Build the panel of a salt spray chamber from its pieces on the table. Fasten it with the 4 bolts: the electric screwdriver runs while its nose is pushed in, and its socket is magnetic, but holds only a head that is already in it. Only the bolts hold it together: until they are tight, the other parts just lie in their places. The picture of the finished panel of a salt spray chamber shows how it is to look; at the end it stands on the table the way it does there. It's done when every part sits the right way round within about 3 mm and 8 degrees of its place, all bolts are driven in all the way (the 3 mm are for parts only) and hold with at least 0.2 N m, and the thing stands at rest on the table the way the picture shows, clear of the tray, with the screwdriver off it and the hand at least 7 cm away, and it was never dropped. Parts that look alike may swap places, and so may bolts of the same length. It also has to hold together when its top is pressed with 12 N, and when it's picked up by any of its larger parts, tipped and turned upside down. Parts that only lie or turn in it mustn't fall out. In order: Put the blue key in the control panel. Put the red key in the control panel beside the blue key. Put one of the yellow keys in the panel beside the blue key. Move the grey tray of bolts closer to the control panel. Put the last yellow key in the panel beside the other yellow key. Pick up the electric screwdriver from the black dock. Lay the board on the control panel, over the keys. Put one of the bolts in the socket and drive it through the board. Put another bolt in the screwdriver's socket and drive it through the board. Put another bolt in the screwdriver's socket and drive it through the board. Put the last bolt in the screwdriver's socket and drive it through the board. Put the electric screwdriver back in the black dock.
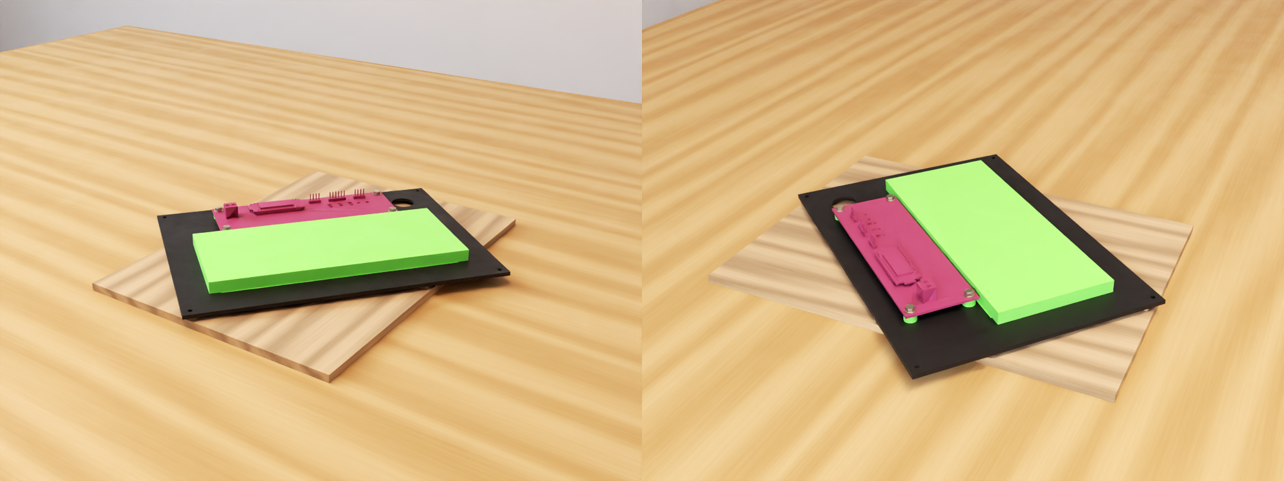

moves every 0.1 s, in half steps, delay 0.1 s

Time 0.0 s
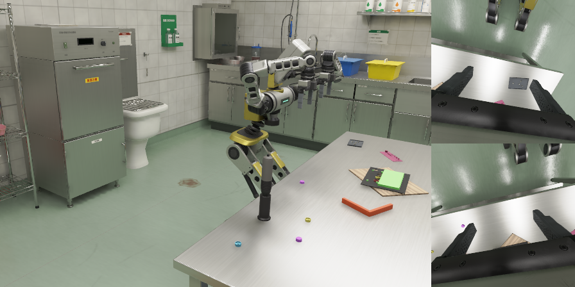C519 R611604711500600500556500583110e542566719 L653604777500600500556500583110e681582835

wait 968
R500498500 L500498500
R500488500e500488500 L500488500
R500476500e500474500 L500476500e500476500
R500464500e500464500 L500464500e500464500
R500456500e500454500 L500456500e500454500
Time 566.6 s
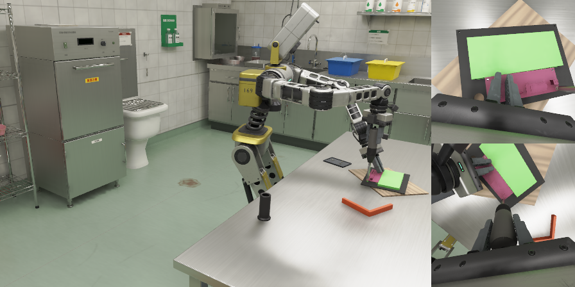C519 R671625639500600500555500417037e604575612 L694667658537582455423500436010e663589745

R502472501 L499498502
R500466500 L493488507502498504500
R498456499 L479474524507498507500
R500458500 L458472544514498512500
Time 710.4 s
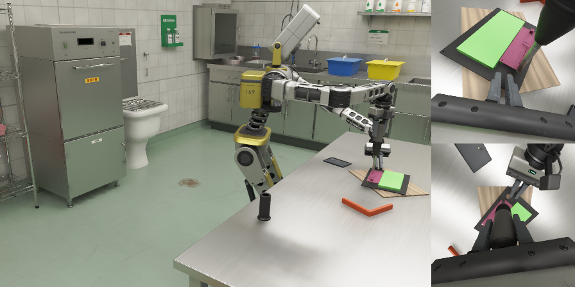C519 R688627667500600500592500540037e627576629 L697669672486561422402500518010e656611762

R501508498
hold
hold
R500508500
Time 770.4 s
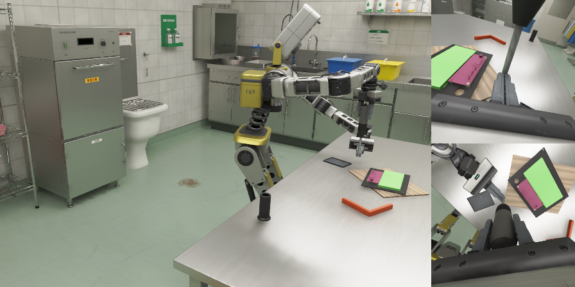C519 R673610679500600500555500417037e624564627 L673655678459523412409500542001e652620780

hold
hold
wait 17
L500500500500500500514
L500500500500500500509
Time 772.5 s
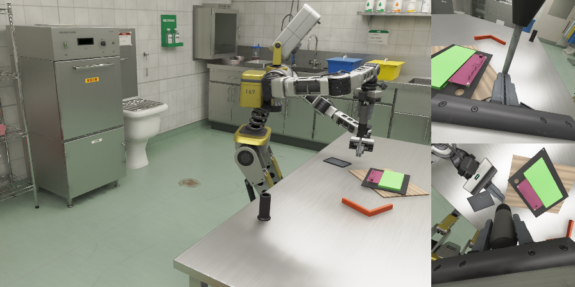C519 R673610679500600500555500417037e624564627 L673655678459523412409500542004e652619780

hold
L500502500
L500504500
L501502506
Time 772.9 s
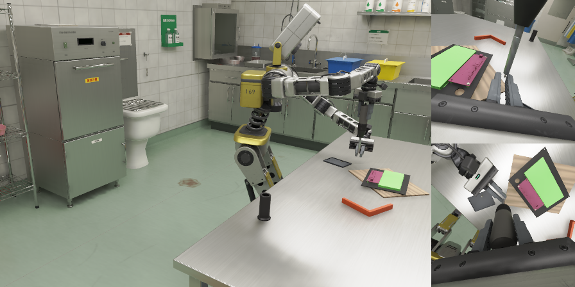C519 R673610679499600500555501417037e624564627 L673655678459523412409500542010e652620780

L505498513
L511492522
R500498500 L514486529
R506500495 L511478522
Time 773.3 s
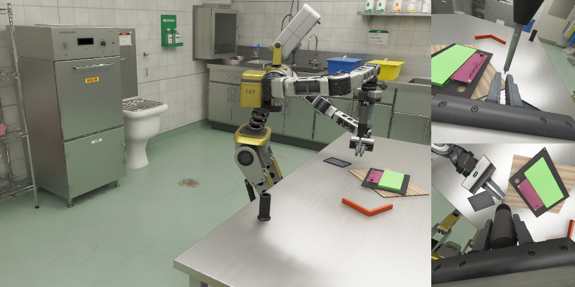C519 R673610679499600500555501417037e624564627 L675654681459523412409500542010e652619781

R515502488 L504474512
R530508477 L501482503
R545512465
R558518457
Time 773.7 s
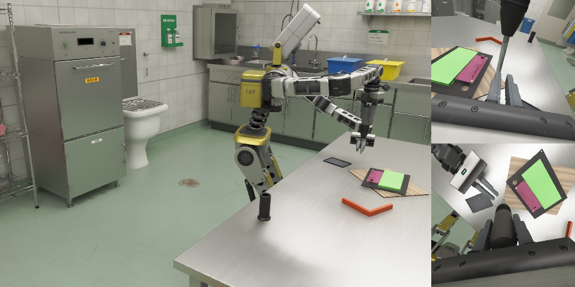C519 R678611675499600500555501417037e625565628 L676650684459523412409500542010e653617785

R565520455499500497500
R566522453
R562522455
R541524468
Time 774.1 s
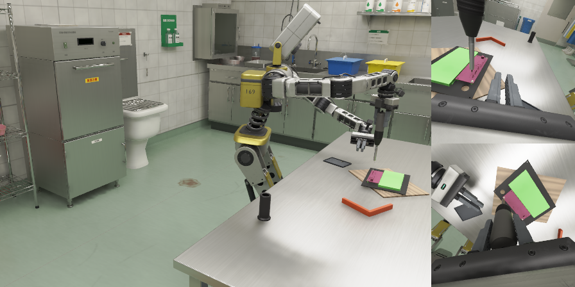C519 R690616667500600500555500417037e628567631 L676650684459523412409500542010e653617785

R520526485
R505518496 L497498501
R500510500
R500502500
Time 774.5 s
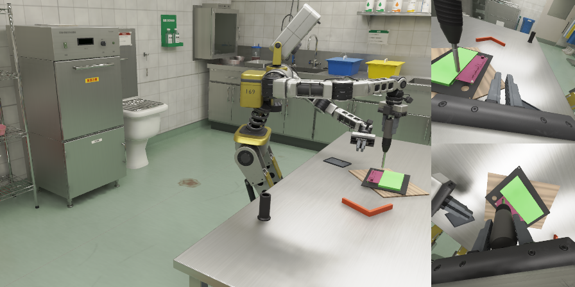C519 R696622662500600500555500417037e630570634 L676650684459523412409500542010e653617785

R500500500
L500500500
R499496502
hold
hold
